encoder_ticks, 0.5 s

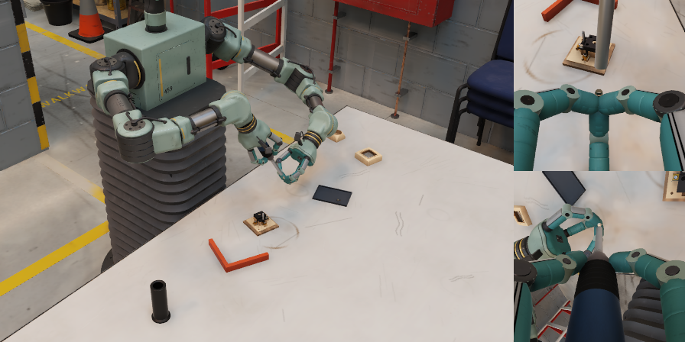R joints 89 34 -86 111 -107 72 19, 475 -11 216, 8 53 -85, -79 -49 -38, 24, tips 0 -21 145, 17 9 144, -17 10 145. L joints 49 43 -64 93 -79 59 -145, 486 69 83, 1 -88 -47, -86 -24 44, 0, tips 0 6 134, 7 -4 133, -6 -4 133. Torso joints 339. Base. Camera 1404 -1256 1204, -51 65 -56, 78 62 2
3062,2440,1070,3312,836,2871,2267,24,0,-21,145,17,9,144,-17,10,145,2600,2543,1322,3107,1149,2716,401,0,0,6,134,7,-4,133,-6,-4,133,339,0,0,2048

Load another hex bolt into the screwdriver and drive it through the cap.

3039,2454,1072,3343,806,2837,2285,9,-2,-1,135,-3,-2,131,6,-7,129,2600,2543,1322,3107,1149,2716,401,0,0,2,131,0,-1,128,-2,0,129,339,0,0,2048
